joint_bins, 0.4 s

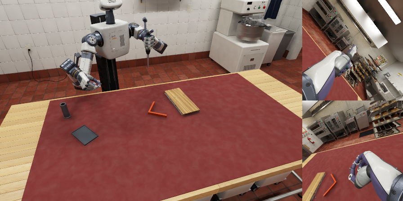R joints 23 33 37 106 59 -89 46, 546 -454 270, 47 72 -51, 82 -57 -5, 0, tips 18 41 106, 19 54 107, 7 45 63, -11 43 56, -22 41 51. L joints 75 3 -54 88 15 -43 133, 636 -199 492, 22 -97 5, -97 -22 -7, 0, tips 66 -95 79, 22 -44 77, 5 -42 76, -11 -39 75, -29 -45 76. Torso joints 628. Base. Camera 1396 -901 833, -56 57 -59, 72 70 0

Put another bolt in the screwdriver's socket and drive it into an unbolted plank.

134 116 125 115 154 129 112 0 128 128 128 128 128 128 128 128 128 128 128 128 128 128 128 128 128 128 128 128 128 128 0 128 128 128 128 128 128 128 128 128 128 128 128 128 128 128 128 128 128 128
